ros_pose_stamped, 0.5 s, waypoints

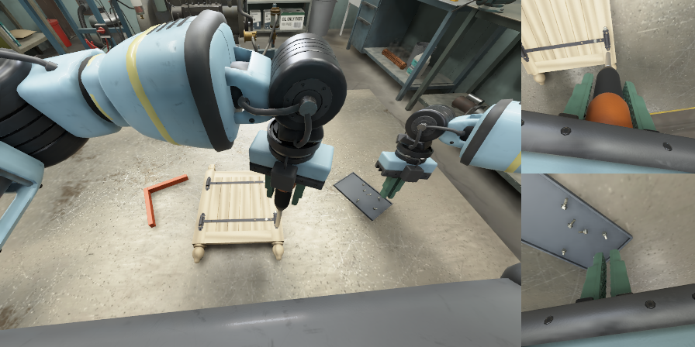R 453 -391 811, -25 5 -97, -18 -98 0, 7. L 384 -65 963, 0 0 -100, -41 -91 0, 37. Base. Head -5 52. Camera 203 -7 1263, 61 -5 -79, -9 -100 0
right_pose: {position: {x: 0.4528, y: -0.3907, z: 0.8107}, orientation: {x: -0.987, y: 0.090, z: 0.130, w: 0.014}}
right_gripper: {position: 0.0072}
left_pose: {position: {x: 0.3842, y: -0.0650, z: 0.9629}, orientation: {x: -0.978, y: 0.210, z: 0.002, w: 0.002}}
left_gripper: {position: 0.0375}
base: {forward: 0.0000, left: 0.0000, turn_left: 0.000}
head: {pan: -0.087, tilt: 0.906}

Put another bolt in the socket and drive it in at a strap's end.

right_pose: {position: {x: 0.4528, y: -0.3907, z: 0.8067}, orientation: {x: -0.988, y: 0.088, z: 0.129, w: 0.013}}
right_gripper: {position: 0.0086}
left_pose: {position: {x: 0.3841, y: -0.0649, z: 0.9637}, orientation: {x: -0.978, y: 0.210, z: 0.002, w: 0.002}}
left_gripper: {position: 0.0000}
base: {forward: 0.0000, left: 0.0001, turn_left: 0.000}
